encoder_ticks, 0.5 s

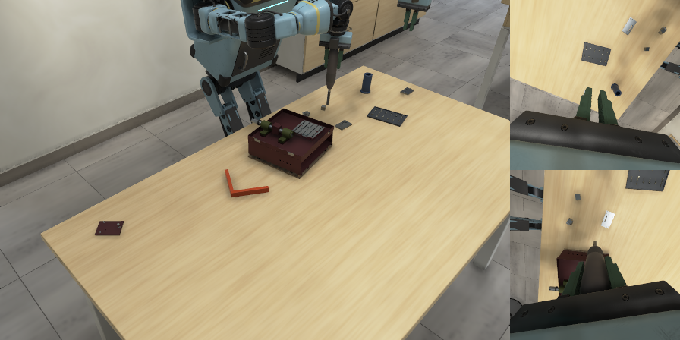R joints 119 13 -88 92 98 -94 140, 461 -3 1052, 0 0 -100, 87 49 -1, 36. L joints 126 41 -88 72 -82 105 -44, 574 310 1140, -1 -1 -100, -98 -22 1, 13. Torso joints 453. Base. Camera 1356 -1286 1768, -56 55 -62, 70 71 0
3399,2194,1048,3093,3163,978,3639,36,3487,2513,1048,2870,1116,3246,1542,13,453,0,0,2048

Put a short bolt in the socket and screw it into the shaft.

3401,2193,1049,3092,3164,977,3639,0,3486,2514,1048,2870,1116,3246,1542,13,453,3,-14,2048
